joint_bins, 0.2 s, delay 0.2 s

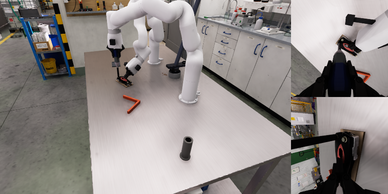R joints 3 13 43 150 -144 40 66, 399 -32 52, 74 32 -59, -54 -23 -81, 0. L joints 34 19 13 95 -5 67 109, 456 -70 218, 0 1 -100, -87 50 0, 34. Camera 621 1123 645, -26 -79 -56, -95 31 0

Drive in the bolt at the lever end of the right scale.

128 128 128 128 128 129 128 0 128 128 128 129 128 127 128 0
